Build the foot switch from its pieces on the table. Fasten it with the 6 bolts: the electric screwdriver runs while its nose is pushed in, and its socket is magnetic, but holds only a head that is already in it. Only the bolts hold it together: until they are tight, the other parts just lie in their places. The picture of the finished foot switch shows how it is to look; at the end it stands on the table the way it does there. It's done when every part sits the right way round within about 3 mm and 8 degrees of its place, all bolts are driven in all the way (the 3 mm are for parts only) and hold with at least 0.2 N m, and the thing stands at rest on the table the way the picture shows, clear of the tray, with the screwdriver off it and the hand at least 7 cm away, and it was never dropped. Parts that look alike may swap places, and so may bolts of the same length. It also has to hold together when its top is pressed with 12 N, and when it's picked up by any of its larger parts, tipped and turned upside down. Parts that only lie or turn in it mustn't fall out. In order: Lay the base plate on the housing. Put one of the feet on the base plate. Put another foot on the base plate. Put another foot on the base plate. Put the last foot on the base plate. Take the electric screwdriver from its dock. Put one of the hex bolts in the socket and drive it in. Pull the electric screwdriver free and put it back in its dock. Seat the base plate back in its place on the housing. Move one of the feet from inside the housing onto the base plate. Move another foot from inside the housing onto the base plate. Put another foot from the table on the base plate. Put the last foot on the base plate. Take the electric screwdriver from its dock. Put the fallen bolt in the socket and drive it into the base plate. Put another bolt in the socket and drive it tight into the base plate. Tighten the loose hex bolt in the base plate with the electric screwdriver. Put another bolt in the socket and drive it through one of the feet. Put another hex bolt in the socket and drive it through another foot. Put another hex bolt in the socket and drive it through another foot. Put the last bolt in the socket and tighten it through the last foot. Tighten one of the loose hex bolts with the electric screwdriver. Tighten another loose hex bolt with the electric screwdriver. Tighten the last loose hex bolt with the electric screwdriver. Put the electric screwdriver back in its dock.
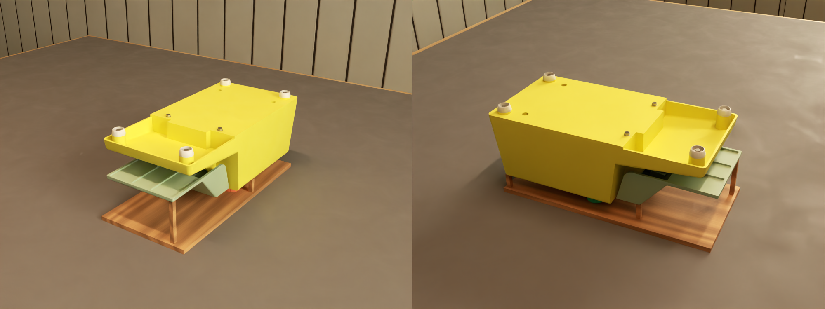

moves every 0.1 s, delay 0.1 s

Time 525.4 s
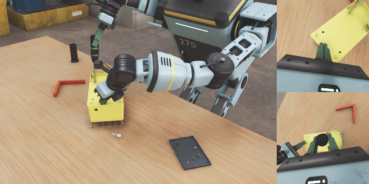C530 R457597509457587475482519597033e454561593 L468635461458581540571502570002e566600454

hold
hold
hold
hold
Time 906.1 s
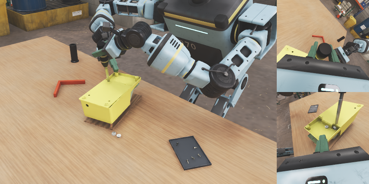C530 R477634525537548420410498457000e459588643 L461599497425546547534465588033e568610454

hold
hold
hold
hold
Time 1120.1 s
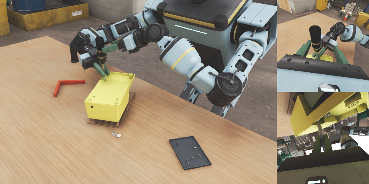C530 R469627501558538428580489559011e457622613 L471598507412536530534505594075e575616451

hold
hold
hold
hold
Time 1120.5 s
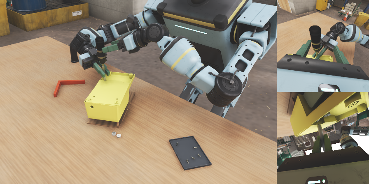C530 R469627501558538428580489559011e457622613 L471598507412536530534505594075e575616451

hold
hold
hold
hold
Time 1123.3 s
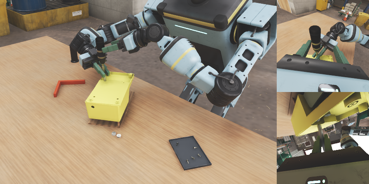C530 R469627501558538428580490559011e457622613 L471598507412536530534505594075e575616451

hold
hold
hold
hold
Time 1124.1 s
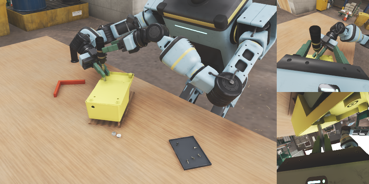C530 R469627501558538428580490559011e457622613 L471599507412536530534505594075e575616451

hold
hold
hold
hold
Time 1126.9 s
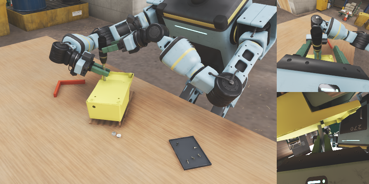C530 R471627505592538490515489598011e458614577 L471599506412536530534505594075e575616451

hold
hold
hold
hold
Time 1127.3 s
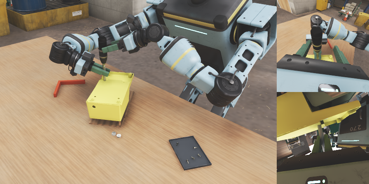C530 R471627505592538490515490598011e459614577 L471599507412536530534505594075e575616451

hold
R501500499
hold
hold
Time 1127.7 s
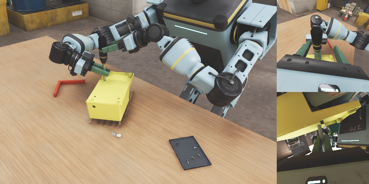C530 R471627505592538490515490598011e459613577 L471599507412536530534505594075e575616451

hold
hold
hold
hold
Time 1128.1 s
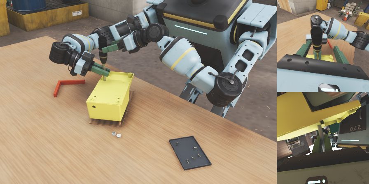C530 R471627505592538490515489598011e459613577 L471599507412536530534505594075e575616451

hold
hold
hold
hold
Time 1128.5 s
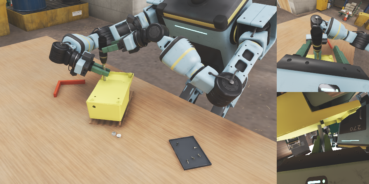C530 R471627505592538490515489598011e459613577 L471599507412536530534505594075e575616451

hold
hold
hold
hold
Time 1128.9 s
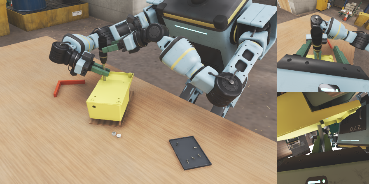C530 R471627505592538490515489598011e459613577 L471599507412536530534505594075e575616451

hold
hold
hold
hold
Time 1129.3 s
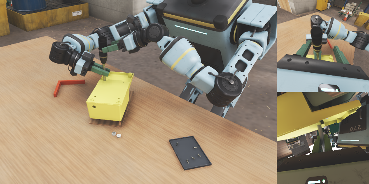C530 R471627505592538490515489598011e459614577 L471599507412536530534505594075e575616451

hold
hold
hold
hold
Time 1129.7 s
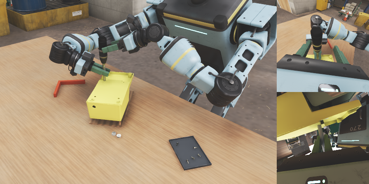C530 R471627505592538490515490598011e459614577 L471599507412536530534505594075e575616451

hold
hold
hold
hold
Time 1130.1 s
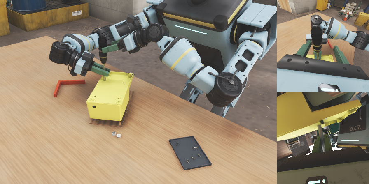C530 R471627505592538490515489598011e459613577 L471599507412536530534505594075e575616451

hold
hold
hold
hold
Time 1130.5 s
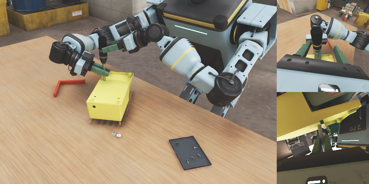C530 R471627505592538490515489598011e459613577 L471599507412536530534505594075e575616451

hold
hold
hold
hold
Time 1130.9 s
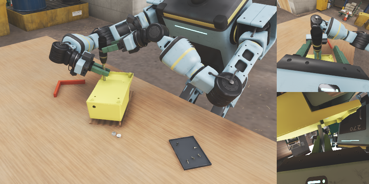C530 R471626505592538490515489598011e459613577 L471599507412536530534505594075e575616451

hold
hold
hold
L502499499
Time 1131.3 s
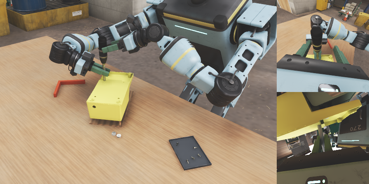C530 R471626505592538490515490598011e458614577 L471599507412536530534505594075e575616451

L505498498
L510496497
L515495495
L517497490499502498500
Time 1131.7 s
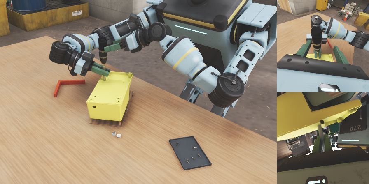C530 R471627505592538490515489598011e459613577 L474597506412536530534505594075e576616450

L518500485498503495503
L515506478495505492500
L509514473493507488469
L501523469492509485500
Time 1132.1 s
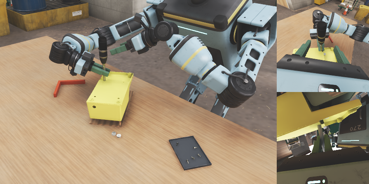C530 R471627505592538490515489598011e459613576 L481599498417545532540507592078e583613445

L494529468491510483460
L489534469490511482460
L486537473491512482464
R501500500 L487539476492512483500
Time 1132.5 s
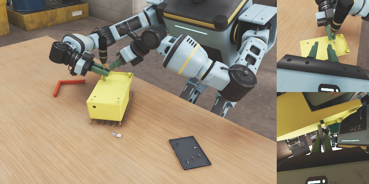C530 R471627505592538490515489598011e459613577 L478612485437569536555507583024e581605443

L489540479492512484500
L492537483493510486500
L495531488494507490500
L497522492496504494500
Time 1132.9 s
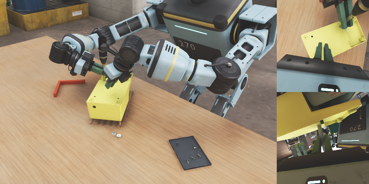C530 R471627505592538491515489598011e459613576 L473628476461584537569500572008e571602450

L499514496498502497500
L500506498
hold
L500501500500500500500
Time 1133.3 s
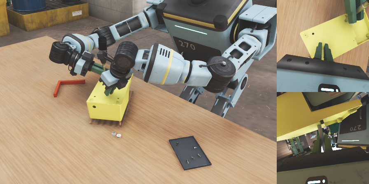C530 R471627505592538490515489598011e459613577 L473633475465587536571500570008e568602452

hold
L500500500
L500500500
L500503500
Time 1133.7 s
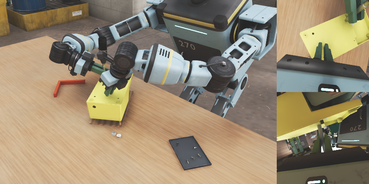C530 R471627505592538490515489598011e458613577 L473633475465587536571499570008e567602452

L500506500
L500507500
L501507499
L501508499
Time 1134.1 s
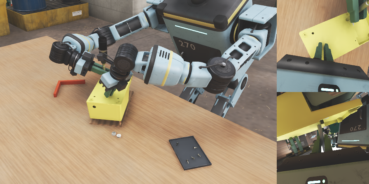C530 R471627505592538490515490598011e459613577 L472635475465586536571500570008e568603453

L501510499
L501511499
L501512499
hold
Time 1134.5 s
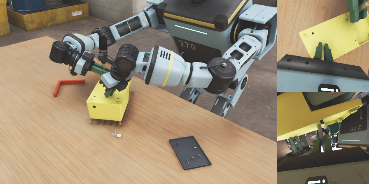C530 R472626505592538490515490598011e459613577 L473635475464586536571500570008e568603452

hold
hold
L501513499
hold
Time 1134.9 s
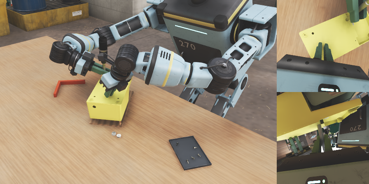C530 R472626505592538490515489598011e459613576 L473635475464586536571500570008e568603452

hold
hold
hold
hold
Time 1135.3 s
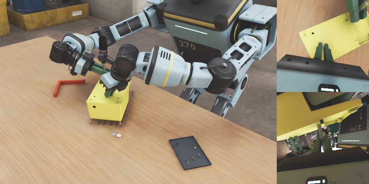C530 R472626505592538490515490598011e459613577 L473635475464586536571500570008e568604452

hold
hold
hold
hold
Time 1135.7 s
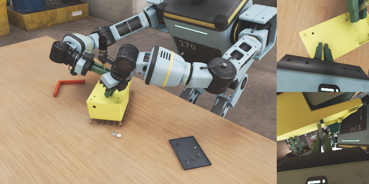C530 R472626505592538490515490598011e459613577 L473635475464586536571500570008e568604452

hold
hold
hold
hold
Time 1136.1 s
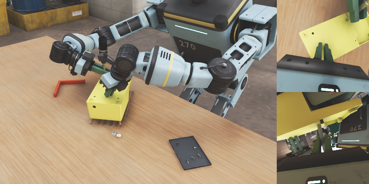C530 R472626505592538490515490598011e459613577 L473635475464586536571500570008e568604452

hold
hold
hold
R500500499
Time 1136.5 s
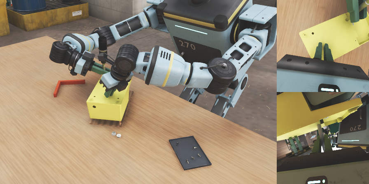C530 R472626505592538490515490598011e459613576 L473635475464586537571500570008e568604452

R500499499
R500498499
hold
hold
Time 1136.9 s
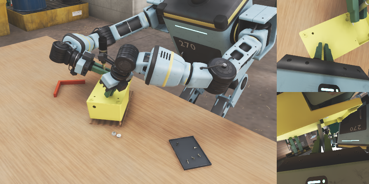C530 R472626505592538490515489598011e459613576 L473635475464586537571500570008e568604452

hold
hold
hold
hold
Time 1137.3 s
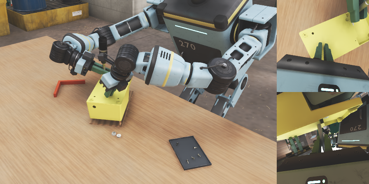C530 R472626505592539490515489598011e458613577 L473635475464586537571500570008e568604452

hold
hold
hold
hold
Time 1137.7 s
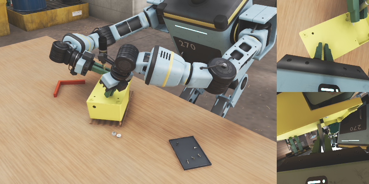C530 R472626505592538490515489598011e459613576 L473635475464586537571500570008e568604452

hold
hold
hold
hold
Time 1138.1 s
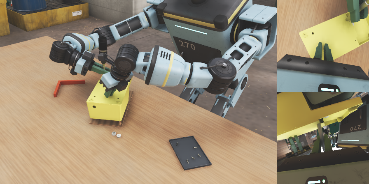C530 R472626505592538490515490598011e459613577 L473635475464586536571500570008e568603452

hold
hold
hold
hold
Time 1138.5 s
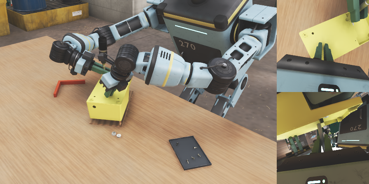C530 R472626505592538490515490598011e458613577 L473635475464586536571500570008e568604452

hold
hold
hold
hold
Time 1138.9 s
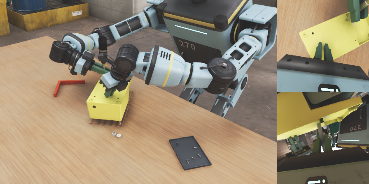C530 R472626505592538490515490598011e459613576 L473635475464586536571500570008e568604452

hold
hold
hold
hold
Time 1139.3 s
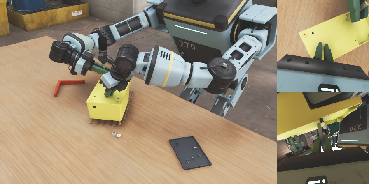C530 R472626505592538490515489598011e459613576 L473635475464586536571500570008e568604452

hold
hold
hold
hold
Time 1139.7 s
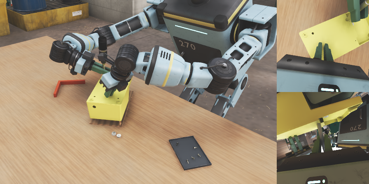C530 R472626505592538490515490598011e458613577 L473635475464586536571500570008e568604452

hold
hold
hold
hold
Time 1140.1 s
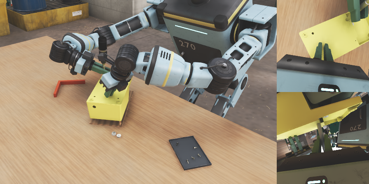C530 R472626505592538490515489598011e459613576 L473635475464586536571500570008e568604452

hold
hold
hold
hold
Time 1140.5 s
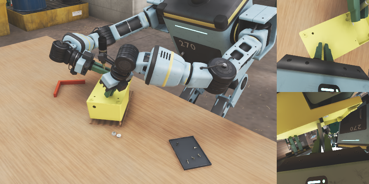C530 R472626505592538490515490598011e458613576 L473635475464586536571500570008e568604452

hold
hold
hold
hold
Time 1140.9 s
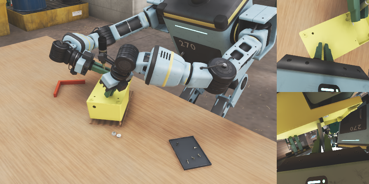C530 R472625504592538490515490598011e458613576 L473635475464586536571500570008e568604452

hold
hold
R500501500501500499521
hold
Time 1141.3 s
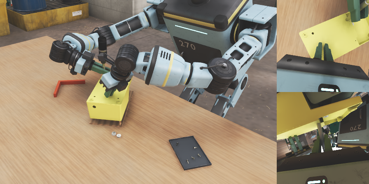C530 R472625505592538490515489598011e458613576 L473635475464586536571500570008e568604452

hold
R499501499500500500500
hold
hold
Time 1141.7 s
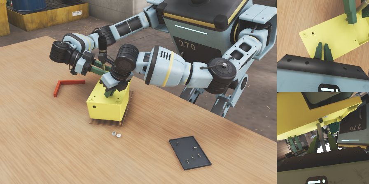C530 R472626505592538490515489598032e459613576 L473635475464586536571500570008e568604452

hold
hold
hold
hold
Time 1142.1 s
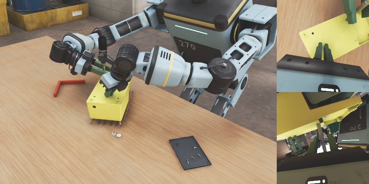C530 R472626505592538490515489598032e459613576 L473635475464586536571500570008e568604452

hold
hold
hold
hold
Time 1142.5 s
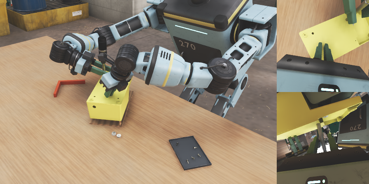C530 R472626505592538490515489598032e459613576 L473635475464586536571500570008e568604452

hold
hold
hold
hold
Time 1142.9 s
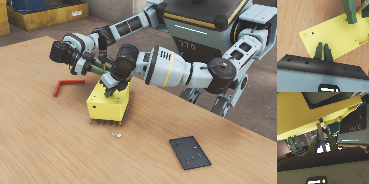C530 R472626505592538490515489598032e459613576 L473635475464586536571500570008e568604452

hold
hold
hold
hold
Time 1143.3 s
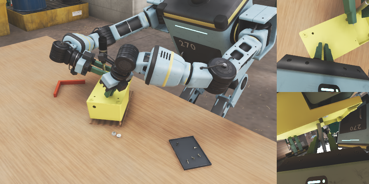C530 R472626505592538490515489598032e459613576 L473635475464586536571500570008e568604452

hold
hold
hold
hold
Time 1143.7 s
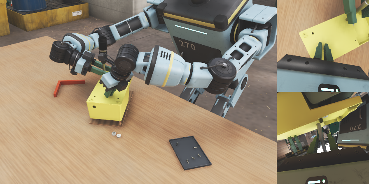C530 R472626505592538490515489598032e459613576 L473635475464586536571500570008e568604452

hold
hold
hold
hold
